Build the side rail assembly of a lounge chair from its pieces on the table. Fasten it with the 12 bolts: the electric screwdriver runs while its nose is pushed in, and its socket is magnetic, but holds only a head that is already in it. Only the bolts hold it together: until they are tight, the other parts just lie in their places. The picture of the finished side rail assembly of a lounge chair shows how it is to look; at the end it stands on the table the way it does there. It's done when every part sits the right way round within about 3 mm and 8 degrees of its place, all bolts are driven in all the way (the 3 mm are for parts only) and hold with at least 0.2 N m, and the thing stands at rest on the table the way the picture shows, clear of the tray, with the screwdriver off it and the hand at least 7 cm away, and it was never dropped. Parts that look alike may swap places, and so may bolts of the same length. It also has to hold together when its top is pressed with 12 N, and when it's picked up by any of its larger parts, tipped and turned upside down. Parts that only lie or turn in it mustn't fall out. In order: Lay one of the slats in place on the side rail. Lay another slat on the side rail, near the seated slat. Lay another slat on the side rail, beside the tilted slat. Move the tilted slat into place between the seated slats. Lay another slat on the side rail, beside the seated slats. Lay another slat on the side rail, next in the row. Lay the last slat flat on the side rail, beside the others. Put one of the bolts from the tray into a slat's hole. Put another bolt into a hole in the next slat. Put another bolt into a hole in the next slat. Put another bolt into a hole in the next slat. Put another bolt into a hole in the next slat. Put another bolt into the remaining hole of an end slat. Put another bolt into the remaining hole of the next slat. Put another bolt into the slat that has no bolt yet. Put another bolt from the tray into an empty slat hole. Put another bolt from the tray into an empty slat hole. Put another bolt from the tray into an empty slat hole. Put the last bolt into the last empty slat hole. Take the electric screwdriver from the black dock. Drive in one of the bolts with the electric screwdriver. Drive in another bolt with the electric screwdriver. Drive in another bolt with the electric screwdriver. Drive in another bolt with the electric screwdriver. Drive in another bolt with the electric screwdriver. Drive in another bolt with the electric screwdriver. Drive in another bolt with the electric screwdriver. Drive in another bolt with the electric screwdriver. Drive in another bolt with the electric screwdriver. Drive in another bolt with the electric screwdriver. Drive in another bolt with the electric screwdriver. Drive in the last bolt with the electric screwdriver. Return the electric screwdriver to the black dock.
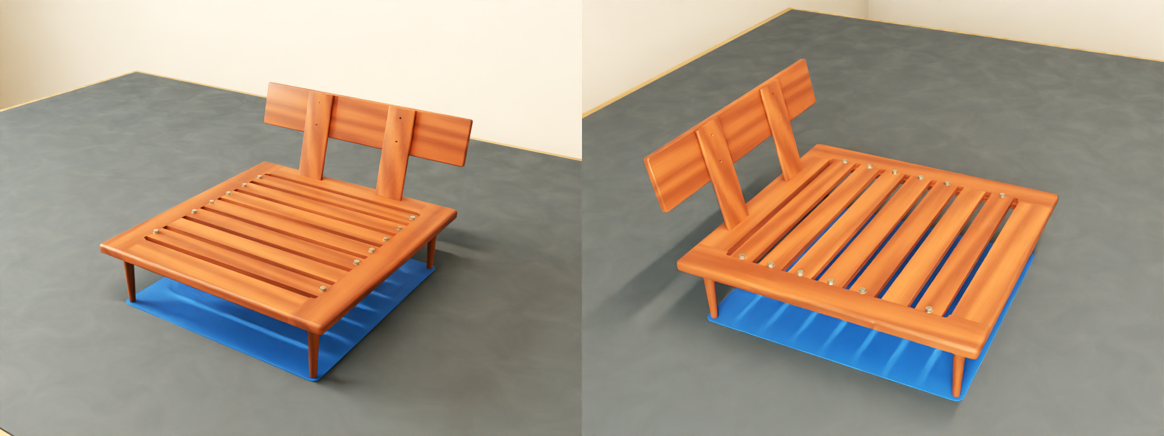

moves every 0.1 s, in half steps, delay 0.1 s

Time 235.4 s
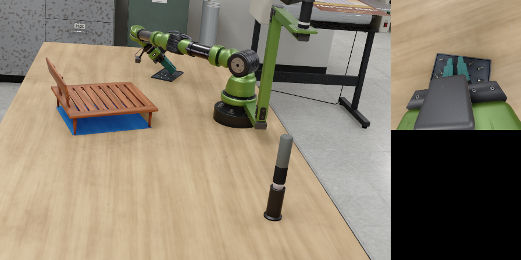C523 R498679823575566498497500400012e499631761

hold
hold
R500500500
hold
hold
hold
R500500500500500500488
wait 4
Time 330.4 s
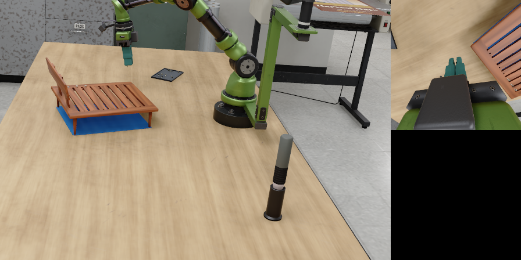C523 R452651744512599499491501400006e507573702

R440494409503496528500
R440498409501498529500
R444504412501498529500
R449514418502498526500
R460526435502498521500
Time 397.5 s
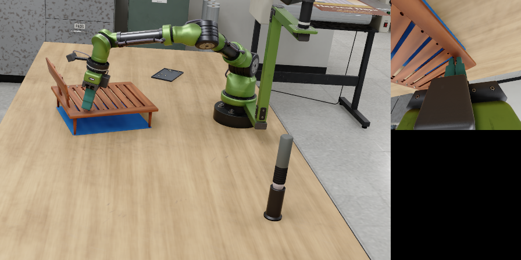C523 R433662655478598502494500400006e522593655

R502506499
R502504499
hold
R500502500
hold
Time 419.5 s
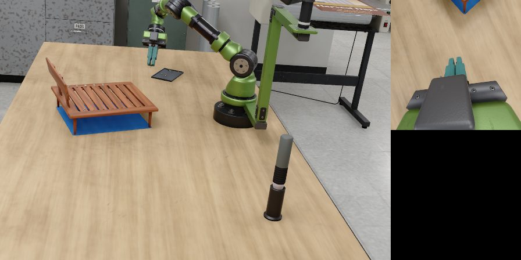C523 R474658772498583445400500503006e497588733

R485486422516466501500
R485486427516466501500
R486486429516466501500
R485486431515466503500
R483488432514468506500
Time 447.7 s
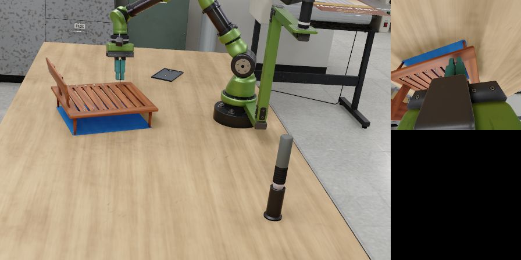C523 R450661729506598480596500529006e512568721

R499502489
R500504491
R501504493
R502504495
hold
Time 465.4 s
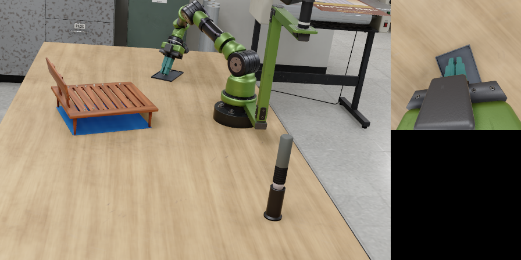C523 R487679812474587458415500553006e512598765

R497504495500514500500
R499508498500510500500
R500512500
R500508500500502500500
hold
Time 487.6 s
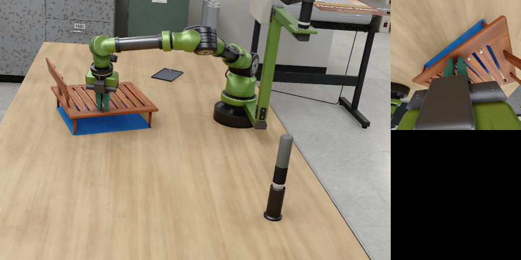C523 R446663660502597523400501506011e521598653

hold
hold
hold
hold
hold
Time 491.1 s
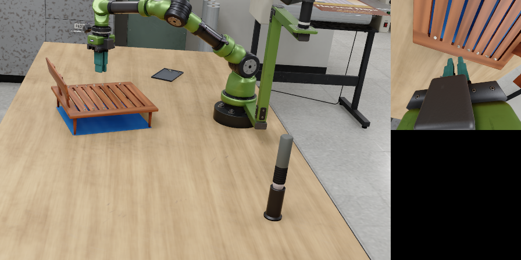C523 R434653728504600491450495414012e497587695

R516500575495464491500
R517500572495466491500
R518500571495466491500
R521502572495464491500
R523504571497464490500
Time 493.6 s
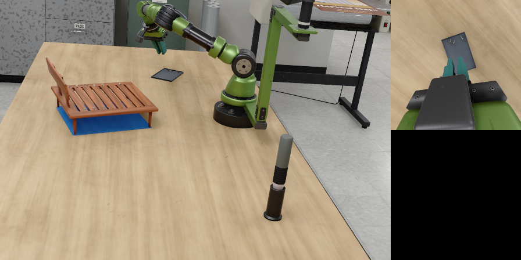C523 R488657823532585542589488457012e490598725

R564524550509466495500
R554524544507470496500
R541524535507476496500
R524520521505484497500
R512514510502492499500
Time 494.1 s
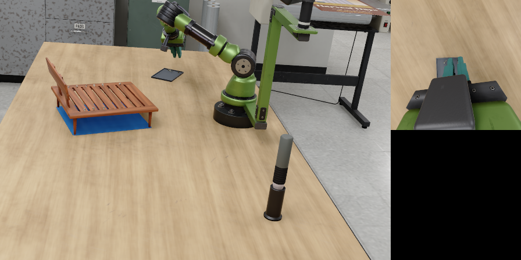C523 R502664835522581555597486482012e492595729

R505508504
hold
hold
hold
hold
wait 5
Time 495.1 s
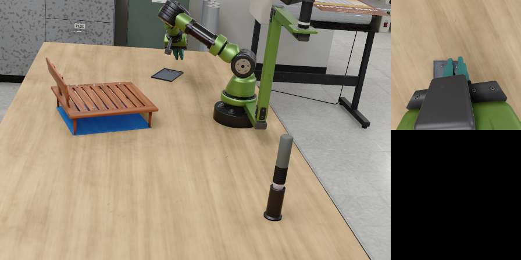C523 R503665836521580556598486484012e492595730

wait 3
R500502500501498502503
R498512496
R499526494
R502544495501500502500
R504554498500500504495
R502548499
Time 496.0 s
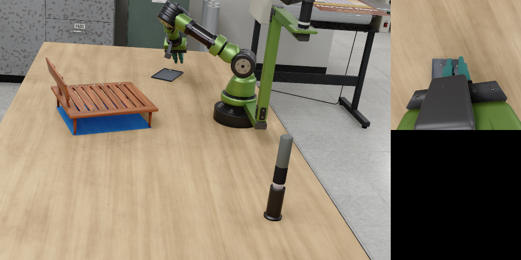C523 R503672835519580556598488484015e491597731

R500536500
R500524500500498500505
R498514501
R498508501
hold
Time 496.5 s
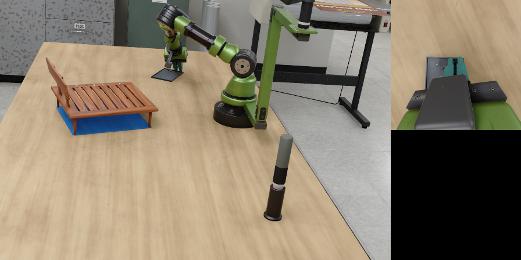C523 R503680835518581556598489485010e491599733

hold
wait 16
R500502500501500502497
R500502500501500502505
hold
hold
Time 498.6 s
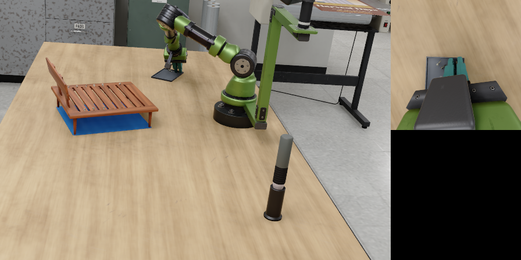C523 R503680835517580557598489485010e491599733

hold
R502502499499500498508
hold
R500500500500502500500
R500500500499504498500
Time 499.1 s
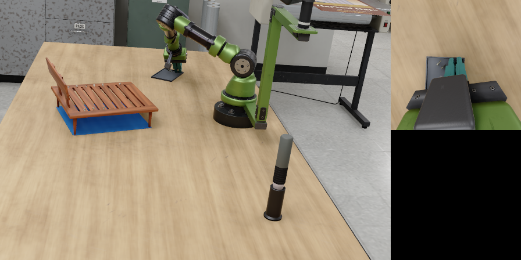C523 R503680835517580557598489485007e491600733

R500500500499504498500
R497500499500506500500
R497500499500508500500
R496502500500508500500
R498502501500508500500
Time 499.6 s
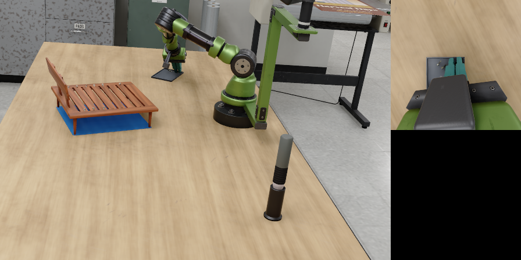C523 R503680835522581555597488479007e489603732

R498500501501506502500
R497500499501506502500
R497502499500508500500
R497500499500508500500
R496500500500506500500
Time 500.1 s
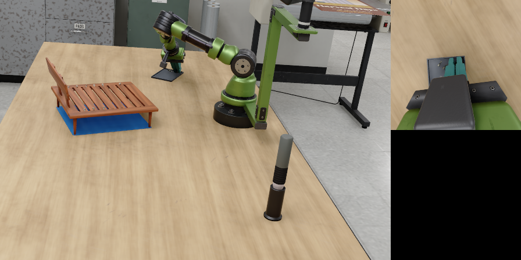C523 R502680835525580554595488473007e488606731

R496500500500506500500
R498500501500506500500
R500500500
hold
hold
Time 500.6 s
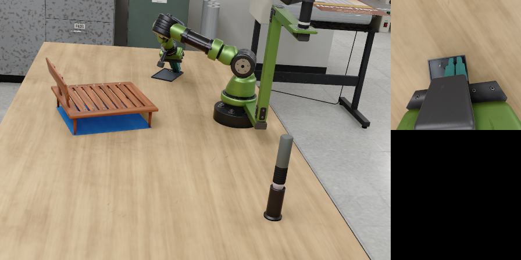C523 R502680835527580553594488469007e488607731

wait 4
R500500500500500500514
R500500500500500500505
hold
hold
hold
R500498500505502502500
R500496500512502501500
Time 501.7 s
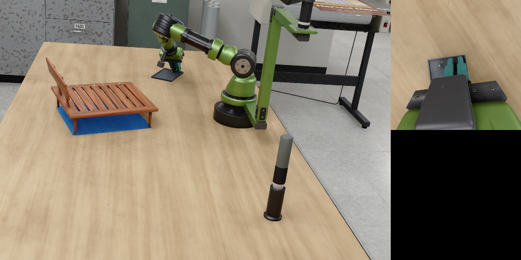C523 R502680835527580553594489468012e487607731

R502498499521500501500
R501498497530500501500
R501498497530500501500
R499498498525500501500
R500500500518500500500
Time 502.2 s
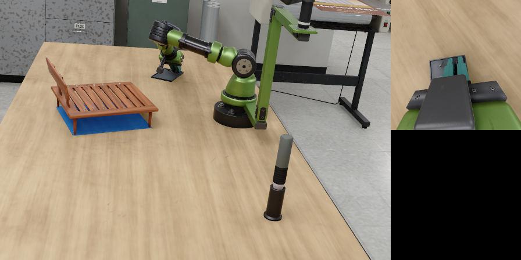C523 R502679834527567569594497466012e484615721

R502500499513500498500
hold
hold
hold
hold
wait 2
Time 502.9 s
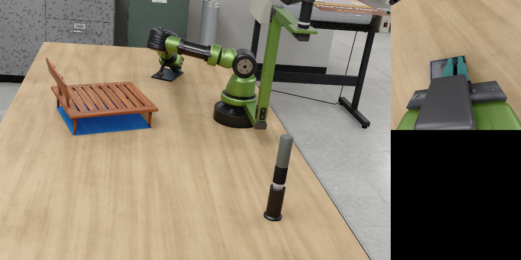C523 R502679834527562574594499466012e483618718

hold
R500500500501500502488
hold
hold
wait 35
R498488501
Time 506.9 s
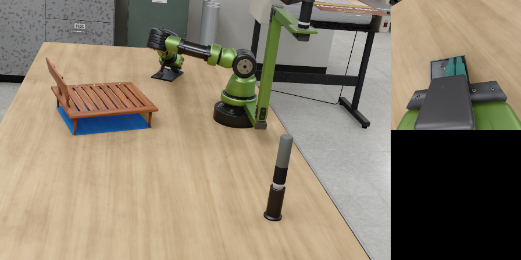C523 R502679834527561574594500466006e483617718

R498472501498500501500
R494458483496500505500
R487448457491502509500
R480448434489504514500
R478454417489506517500
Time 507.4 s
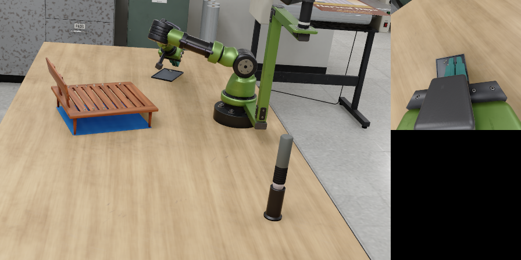C523 R499668826523567570594504465006e486605711

R474462405489506517500
R472468402489508519500
R474472401489510519500
R473476399488510520500e535476419
R473480399488510520500
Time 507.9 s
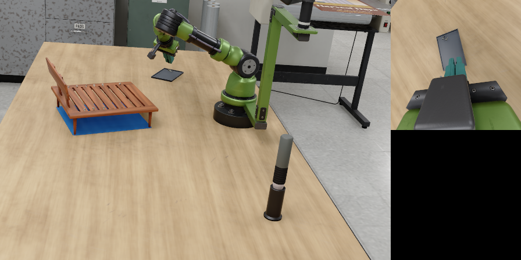C523 R492659799515577562589517458006e494594689

R473482399490512521500
R472482397490514521500
R471480396489516519500
R472482397489518519500
R473488399489518519500
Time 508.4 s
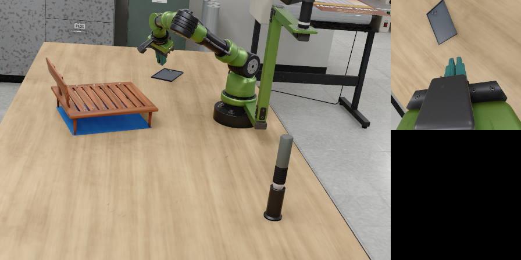C523 R484654771507584553578528445006e508591670

R474492396487518518500
R475492394487520518500
R476490396486522516500
R475488398486522516500
R475490398485522514500e549498468
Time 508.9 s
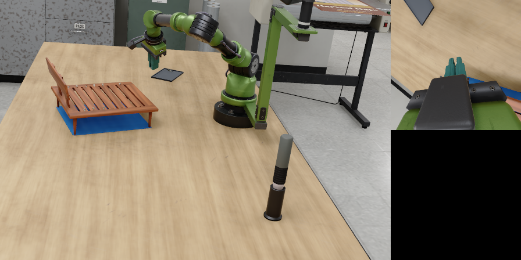C523 R478651743501591542562532428006e523589657

R478492395482522514500
R474494396482520514500e541498479
R471496403484520513500e517546462
R472498405484522513500e492604445
R471502398480520513500e484632450
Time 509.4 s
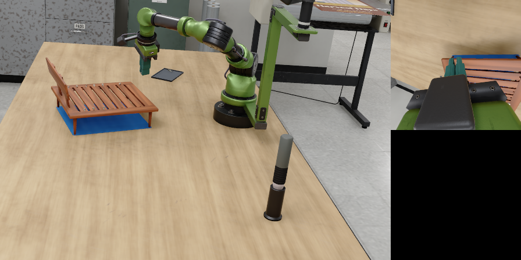C523 R471649716497596529542527413006e530599647

R468504393478518514500e485626465
R465504392480518513500e490604480
R467504391480518513500e495588489
R468506388478518514500e497584495
R471510389478516514500e499582498
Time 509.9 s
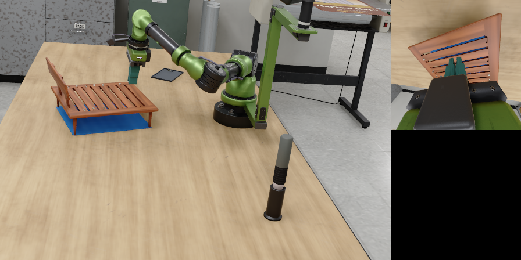C523 R463650687488599512524514404006e528627641

R471516396478514514500e499578503
R474524410481512512500e501572506
R479534432485510510500e502566508
R484538456488508508500e503556510
R492534479
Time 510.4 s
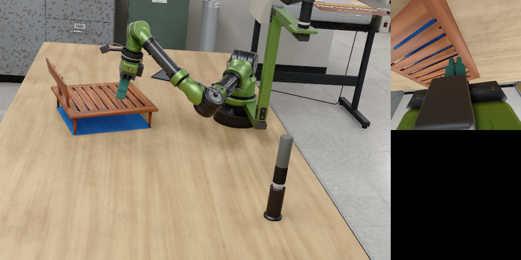C523 R457657666478597499513502401006e529645643

R497524495496502502500e501528506
hold
hold
hold
hold
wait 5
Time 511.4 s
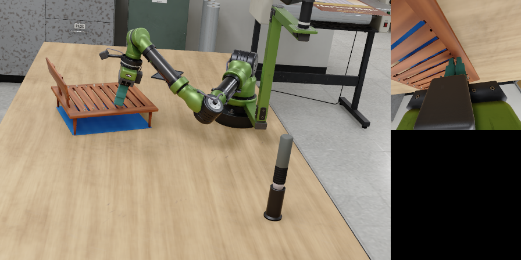C523 R457660666477597498512501401006e529649644

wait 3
R497502499
R493504499
R489506501
R489504501e496496500
R493504499
R497504499
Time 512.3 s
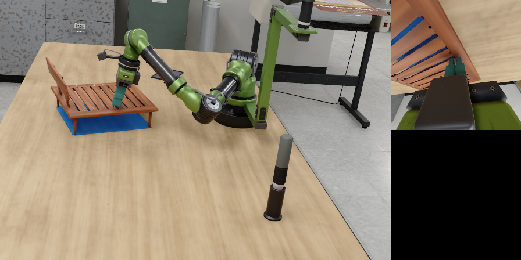C523 R455661666477597498512500401006e528648644

hold
R500504500
hold
hold
R502502499
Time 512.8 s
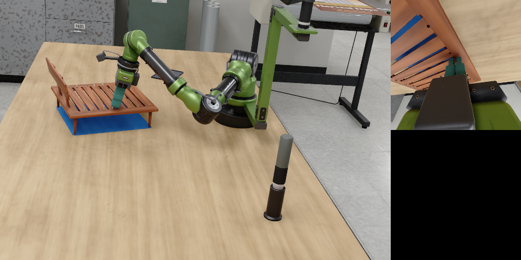C523 R454662666477597498512501401006e528649644

R502504499
R502504499
hold
hold
hold
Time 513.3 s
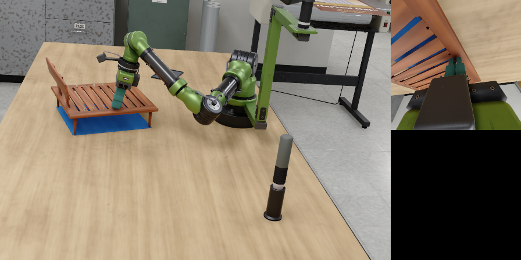C523 R455663665477597498512500401006e529650644

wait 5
R500502500500500500515
R500504500500500500505
R500502500
hold
hold
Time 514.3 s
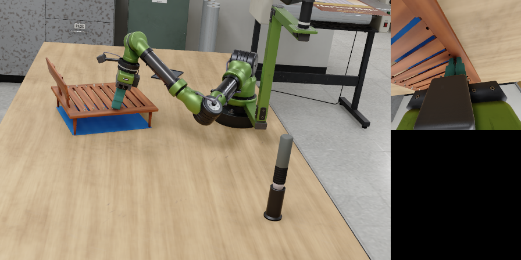C523 R455663665477597498512500401019e529650644

hold
hold
hold
hold
hold
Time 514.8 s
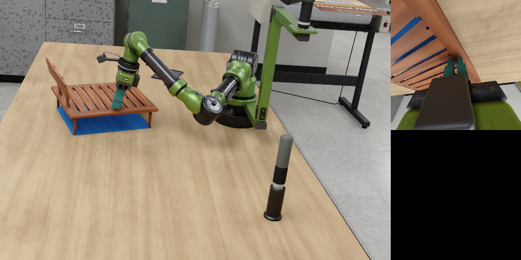C523 R455663665477597498512500401011e529650644

hold
hold
hold
hold
hold
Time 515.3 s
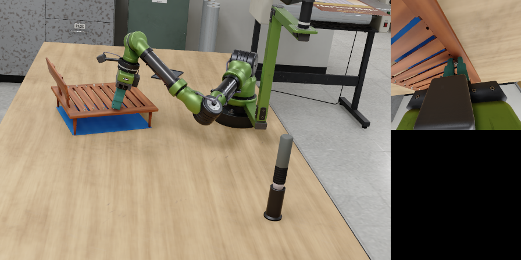C523 R455663665477597498512500401011e529650644

hold
hold
hold
hold
hold
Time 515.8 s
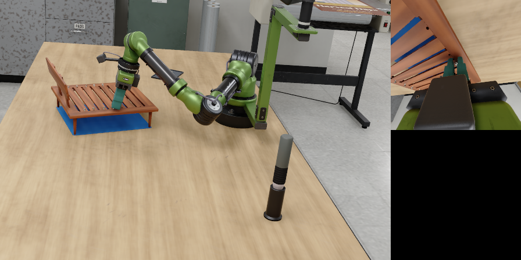C523 R455663665477597498512500401011e529650644

hold
hold
hold
hold
hold
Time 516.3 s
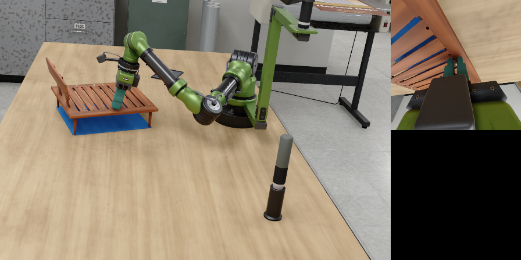C523 R455663665477597498512500401011e529650644

hold
hold
hold
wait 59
R500496500
R500480500
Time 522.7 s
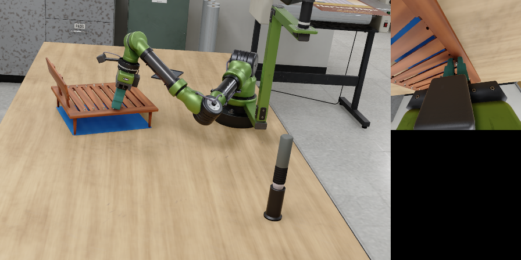C523 R455663665477597498512500401011e529650644

R497464508500502504504
R491450531500506509500
R486442552498508514500
R480442566498510519500e470474511
R476444577499510521504e468472512
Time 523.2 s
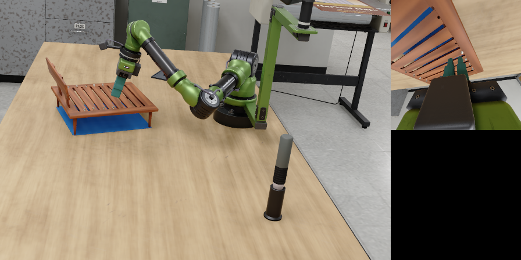C523 R453651673469595498508501400015e523643645

R476440580500510522497
R479436578500512522500e465468515
R481438577500512522500
R481438577500512522500e467464519
R478436576502512521500e470456520
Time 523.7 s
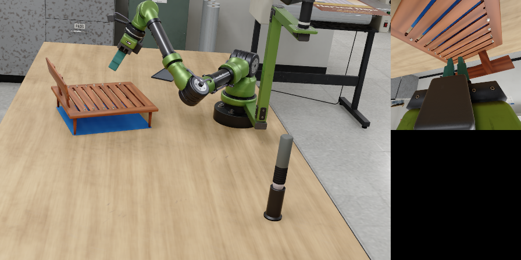C523 R447634695450587502497500400012e514634650

R477438570502510521500
R481448559502508517500
R485460546502508513500
R491474531502504508500
R497484520501502506500
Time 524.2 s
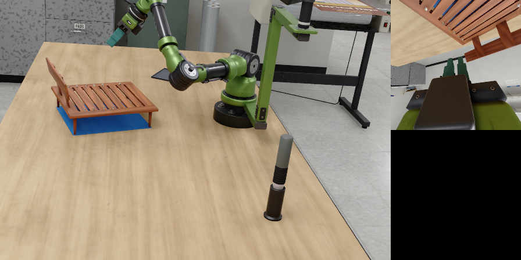C523 R442620711438578507489501401012e506626656

hold
hold
R500500500
hold
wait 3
R496498502498502501500
